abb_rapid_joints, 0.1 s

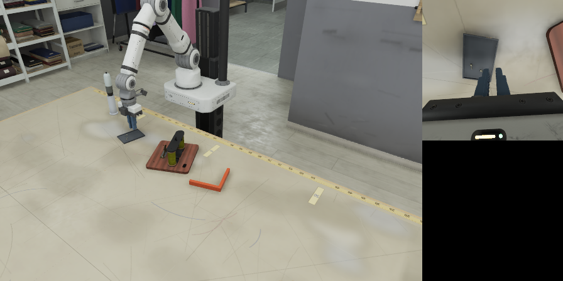R joints -7 33 112 1 35 7, 548 62 76, 0 1 -100, 1 100 1, 11. Torso joints 455. Base. Camera 1359 1109 844, -67 -49 -55, -59 81 0
MoveAbsJ [-7.0,32.9,112.1,0.8,35.4,6.8], vmax, fine, tool0;
g_MoveTo 11.3;
Set_torso [455.0];
Set_base [0.0,0.0,0.0];

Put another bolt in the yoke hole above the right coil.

MoveAbsJ [-2.8,34.9,113.0,-0.1,32.1,8.2], vmax, fine, tool0;
